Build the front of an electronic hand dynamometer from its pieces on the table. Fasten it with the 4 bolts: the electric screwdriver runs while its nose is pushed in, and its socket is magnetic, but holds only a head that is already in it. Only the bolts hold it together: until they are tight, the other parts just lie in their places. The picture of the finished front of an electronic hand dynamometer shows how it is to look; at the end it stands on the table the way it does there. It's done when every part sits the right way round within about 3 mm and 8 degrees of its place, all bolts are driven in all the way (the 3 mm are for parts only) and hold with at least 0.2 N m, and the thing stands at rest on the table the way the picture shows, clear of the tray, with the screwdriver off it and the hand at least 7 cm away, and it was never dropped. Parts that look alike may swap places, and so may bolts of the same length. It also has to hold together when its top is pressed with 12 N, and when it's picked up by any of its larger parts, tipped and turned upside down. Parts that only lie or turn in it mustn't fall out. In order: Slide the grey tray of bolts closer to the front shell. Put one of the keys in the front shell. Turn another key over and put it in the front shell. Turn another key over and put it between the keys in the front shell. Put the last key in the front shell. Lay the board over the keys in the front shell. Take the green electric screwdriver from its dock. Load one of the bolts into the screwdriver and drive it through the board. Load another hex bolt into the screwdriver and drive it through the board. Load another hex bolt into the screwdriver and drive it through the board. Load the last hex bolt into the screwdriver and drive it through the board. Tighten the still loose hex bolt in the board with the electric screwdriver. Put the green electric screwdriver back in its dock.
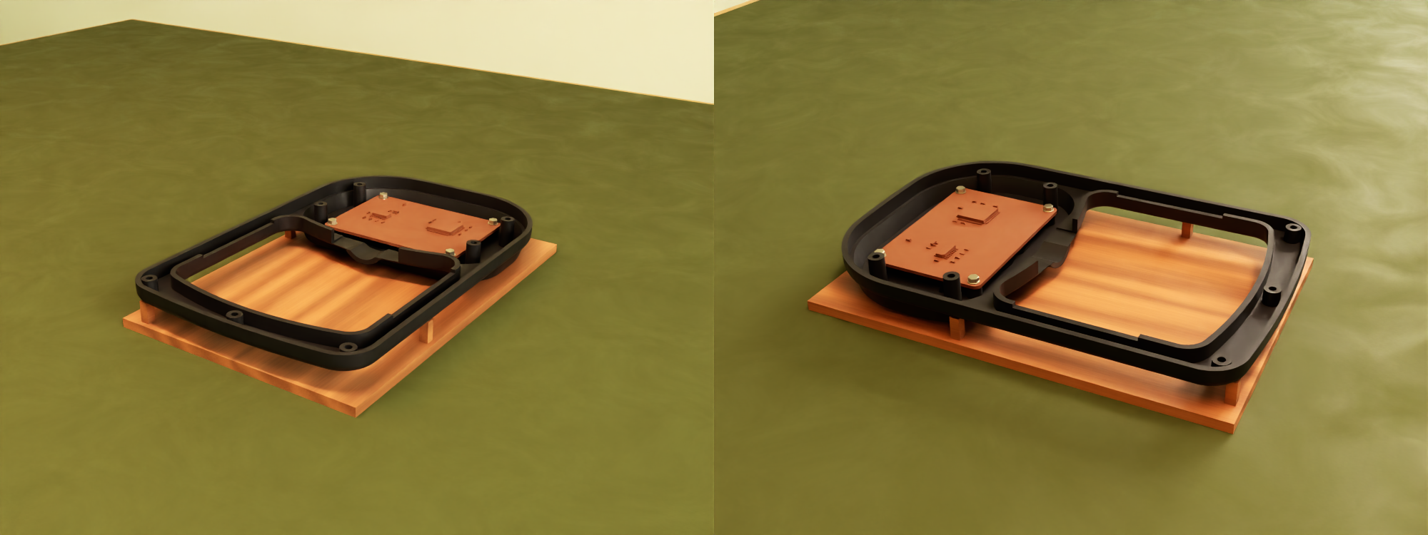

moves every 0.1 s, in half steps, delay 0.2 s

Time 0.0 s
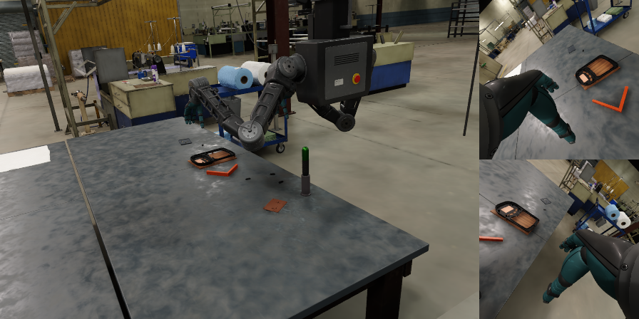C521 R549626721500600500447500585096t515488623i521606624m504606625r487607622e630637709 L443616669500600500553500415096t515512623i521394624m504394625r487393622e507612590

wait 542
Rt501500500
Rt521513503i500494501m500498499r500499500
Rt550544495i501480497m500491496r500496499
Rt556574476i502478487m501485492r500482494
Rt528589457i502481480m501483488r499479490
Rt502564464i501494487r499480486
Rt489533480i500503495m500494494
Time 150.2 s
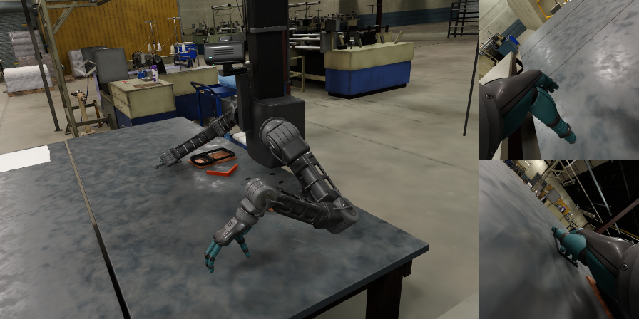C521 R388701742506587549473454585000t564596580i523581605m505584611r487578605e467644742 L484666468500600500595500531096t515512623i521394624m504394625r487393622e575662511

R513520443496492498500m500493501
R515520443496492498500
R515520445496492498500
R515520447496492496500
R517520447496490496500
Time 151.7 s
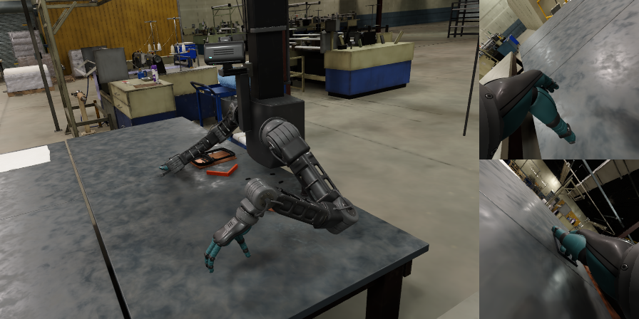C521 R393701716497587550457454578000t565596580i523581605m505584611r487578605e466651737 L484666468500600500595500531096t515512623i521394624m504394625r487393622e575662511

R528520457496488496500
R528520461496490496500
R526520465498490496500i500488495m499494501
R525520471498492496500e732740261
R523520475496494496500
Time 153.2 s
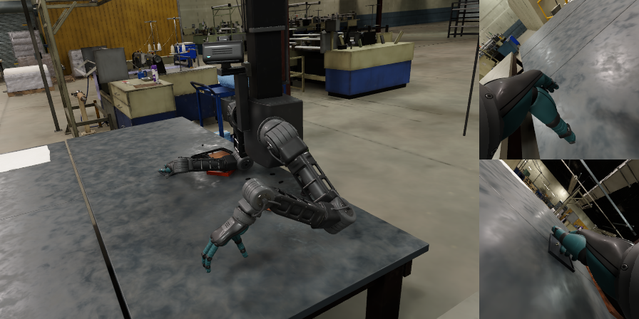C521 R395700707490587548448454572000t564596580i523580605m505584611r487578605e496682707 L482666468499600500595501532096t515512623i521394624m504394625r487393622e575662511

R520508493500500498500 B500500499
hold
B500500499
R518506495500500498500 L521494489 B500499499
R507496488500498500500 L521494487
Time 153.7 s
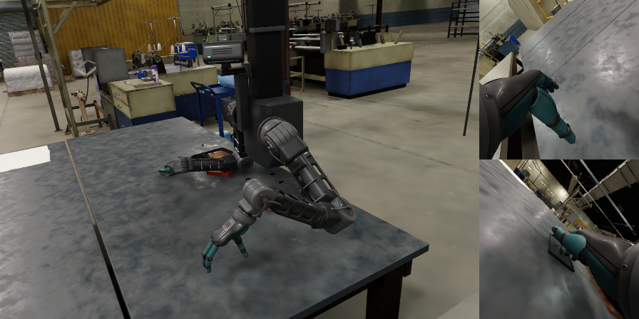C521 R395700707490587548448454572000t564596580i523580605m505584611r487578605e496682707 L482666468499600500595501532096t515512623i521394624m504394625r487393622e575662511

R496500466494494504500 L520498491 B499499499
R482500449490492506500 L518500493
R477500437486490507500 L516500495 B499499498
R477504435
R481506443488492505500 B499499498
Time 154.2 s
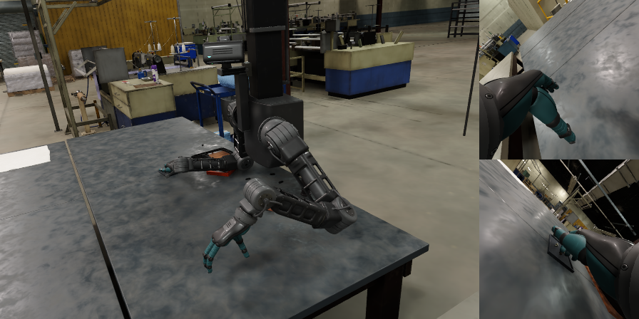C521 R395699707489587548448454572000t564596580i523580605m505584611r487578605e496682707 L483666468499600500595501532096t515512623i521394624m504394625r487393622e575662511

R488508463494496504500
R498508494500502500500 L514498493 B499499498
R507506512504508498500
R505506516502510498500 B499499498
R503506520
R499506524502512498500 B499499498
R497506528502514498500
R494508534 B499499498
R492508538502518498500
R488508541502520498500 B499499498
R486508547502522498500
R481508555502524498500 B499499498
R479508561502526498500
R477508567502528498500 B499499498
R475508573502530498500
R470508581502532498500 B499499498
R468508587502534498500
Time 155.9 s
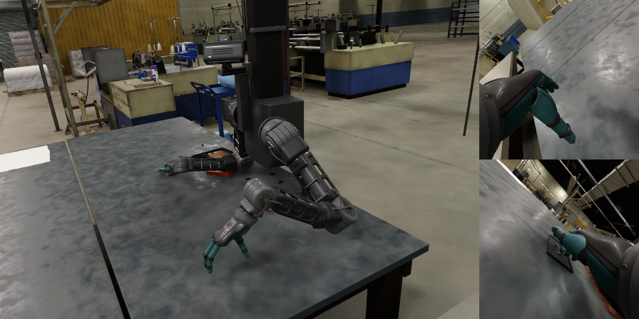C521 R395699707489587548449454572000t564596580i523580605m505584611r487578605e495682708 L483666467499600500595501532096t515512623i521394624m504394625r487393622e575661511

R466508592502536498500 B499499498
R463508598502538498500
R461508606502540498500 B499499498
R459508614502542498500
R458508618 B499499498
R456508626502544500500
R454508632502546500500 B499499498
R451508640502548500500 L510500496
R449508646502550498500 B499499498
R449508652e266234747
R448508660502552498500e266228749 B499499498
R446508666
R444508676502556498500e264224751 B499499498
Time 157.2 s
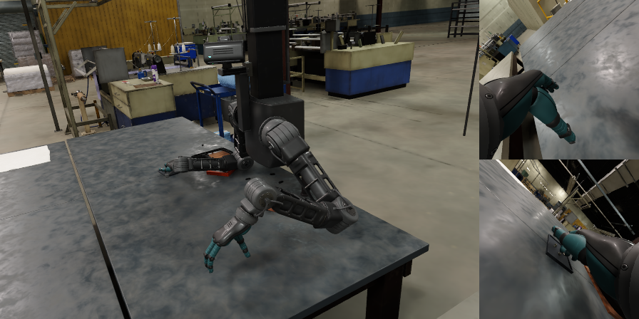C521 R395699707489587548449453572000t564596580i523580605m505584611r487578605e495682708 L483665467499600500595500532096t515512623i521394624m504394625r487393622e575661511

R441508681
R441506689502558498500e264218755 B499499498
R439506695502560500500
R438506703e266214757 B499499498
R436506709502562500500
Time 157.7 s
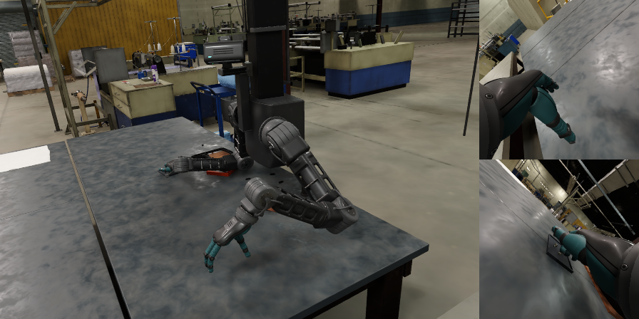C521 R395699707489587548449453572000t564596580i523580605m505584611r487578605e495682708 L484665467499600500595500532096t515512623i521394624m504394625r487393622e575661511

R436506717e266210759 B499500498
R433506725502564498500
R439496739504568498500e269196763 L506502500
hold
Re272196760
hold
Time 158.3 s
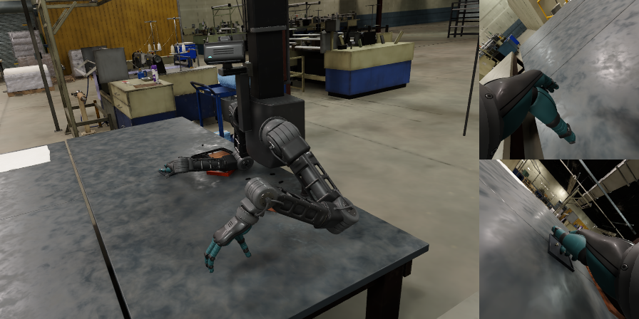C521 R396699706489587548449454573000t564596580i523580605m505584611r487578605e494682709 L484665467500600500595500532096t515512623i521394624m504394625r487393622e575661511

R504502500500500500500 L502500502
hold
hold
hold
hold
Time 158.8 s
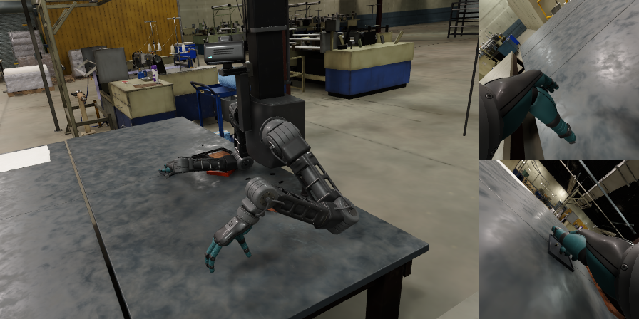C521 R396699706489587547449454573000t564596580i523580605m505584611r487578605e494682709 L484665467500600500595500532096t515512623i521394624m504394625r487393622e575662511

R502502502
hold
hold
hold
hold
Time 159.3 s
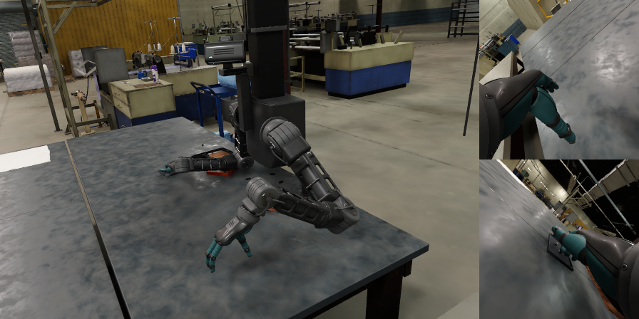C521 R396699707489587547449454573000t564596580i523580605m505584611r487578605e494682709 L485665467500600500595500532096t515512623i521394624m504394625r487393622e575661511

hold
hold
hold
hold
hold
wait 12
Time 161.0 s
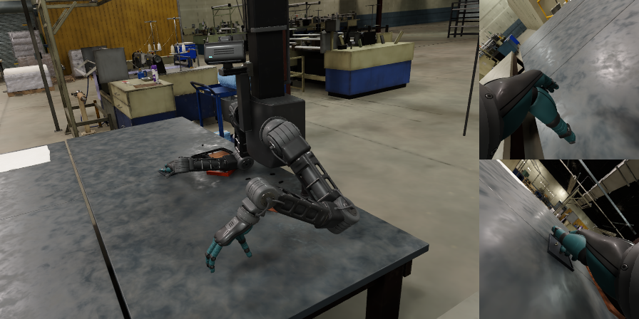C521 R396700706489587547449454573000t564596580i523580605m505584611r487578605e494682709 L485665467500600500595500532096t515512623i521394624m504394625r487393622e575661511

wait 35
R500494500 L500492500
R500480500e500480500 L500480500e500480500
R500464498e500460500 L500464500e500462502
R500450500e500446498 L500450500e502446502
R500444500e500442498 L500444500e500440500
R500438500e500434498 L500438500e500436502
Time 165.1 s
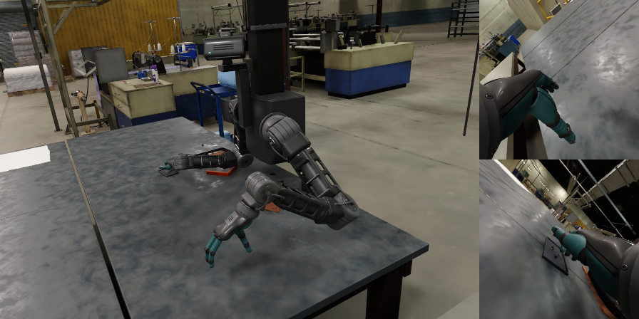C521 R396694706489587547449454573000t564596580i523580605m505584611r487578605e494678709 L485659467500600500595500532096t515512623i521394624m504394625r487393622e575658511

R500438500e500430498 L500438500e498434504
R500444500e504430496 L500442500e498438508
R500454500e504436494 L500454500e495446512
R500468500e506448492 L500470500e495460514
Re504466492 L500486500
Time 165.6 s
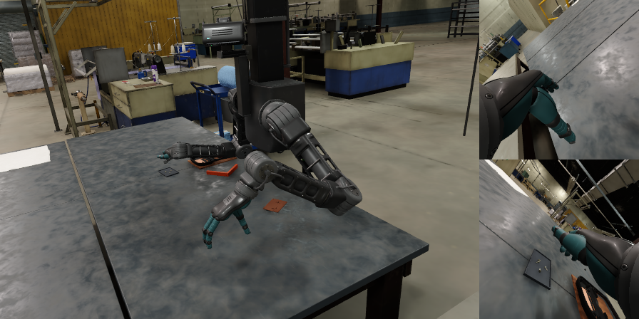C521 R396679706489587547449454573000t564596580i523580605m505584611r487578605e493665710 L485644467500600500595500532096t515512623i521394624m504394625r487393622e576643509

R500498500
hold
hold
hold
hold
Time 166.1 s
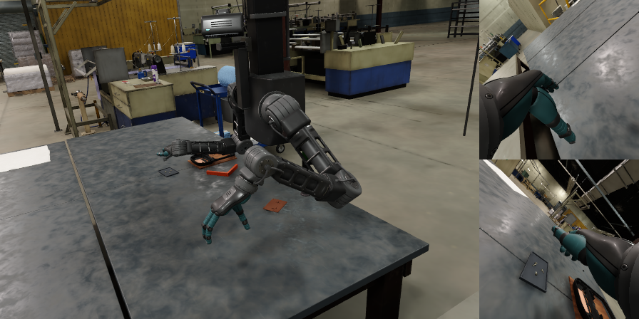C521 R396676706489587547449454573000t564596580i523580605m505584611r487578605e494658709 L485641467500600500595500532096t515512623i521394624m504394625r487393622e576637511

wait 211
Rt503497502i499501503m500499500
Rt512475516i498507512m500488497r500494499
Rt504444535i495516519m500473488r501481492
Rt474418541i494520515m500467475r502467478
Rt446419527i494515505m501474469r503471469
Rt452450510i498507499r502483474
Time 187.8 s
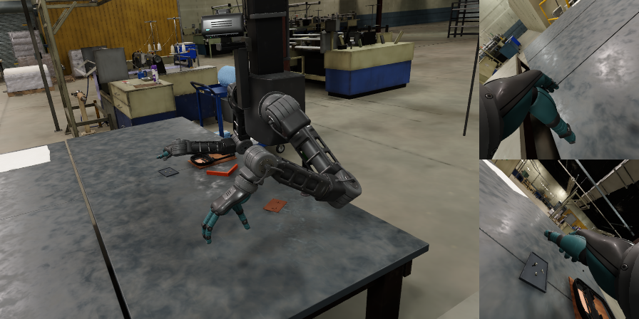C521 R396676706489587547449454573000t575571597i521590619m505570607r487570603e494658709 L485641467500600500595500532096t515512623i521394624m504394625r487393622e576637511

Rt474473498i499502499
Rt492488497m501498496r501499494
Rt492494498m500499498r500499495
Rt494498499
hold
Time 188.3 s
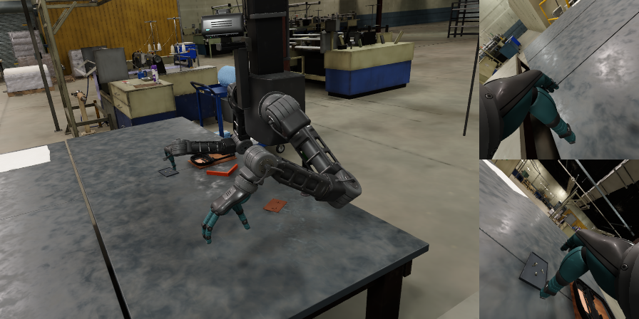C521 R396676706489587547449454573067t522491624i516602625m506544576r490541570e494658709 L485641467500600500595500532096t515512623i521394624m504394625r487393622e576637511

hold
B499499500
B495499501
B487498504
B478496507
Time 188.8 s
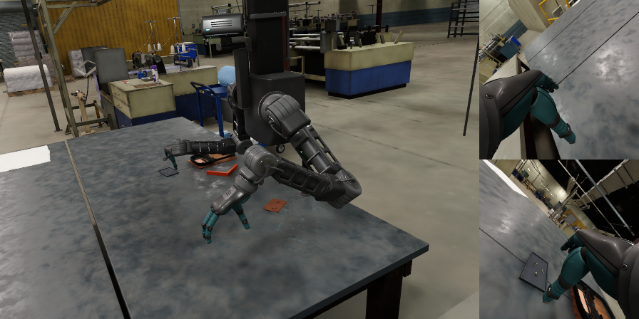C521 R396676707489587547449454573071t515488623i516603625m506543575r490540566e494658709 L485641467500600500595500532096t515512623i521394624m504394625r487393622e576637511

B470494509
B462493511
B455492513
B449491516
B443491517
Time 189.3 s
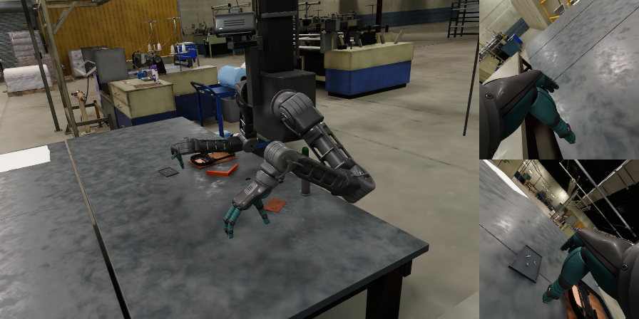C521 R406676710487587547447454571071t515488623i516603625m506543575r490540566e503658714 L502641473500600500594500534096t515512623i521394624m504394625r487393622e589637518

B438491519
B434491520
B430492521
B428493521
B427494521
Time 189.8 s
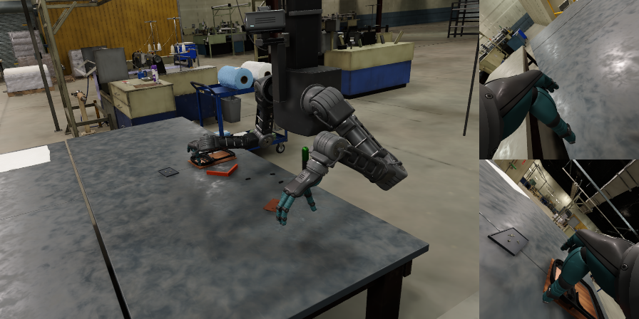C521 R429676716484587546442454567071t515488623i516603625m506543575r490540566e524658727 L541641487500600500591500541096t515512623i521394624m504394625r487393622e623637537

B427495522
L498500500 B428496522
B430497521
B433499519
B437500518
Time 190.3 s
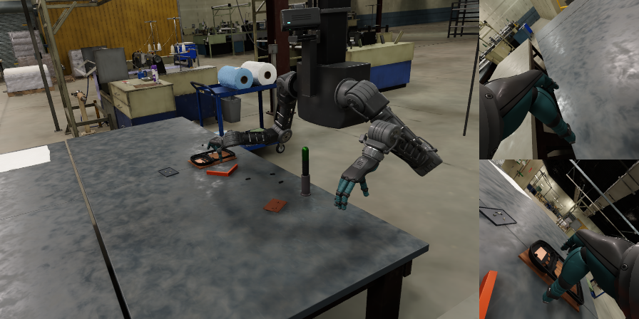C521 R457676724481587545437454563071t515488623i516603625m506543575r490540566e551658742 L587641504500600500588500548096t515512623i521394624m504394625r487393622e664637561

B442500517
B447501516
R496498500 B454502514
B461501512
B469501509
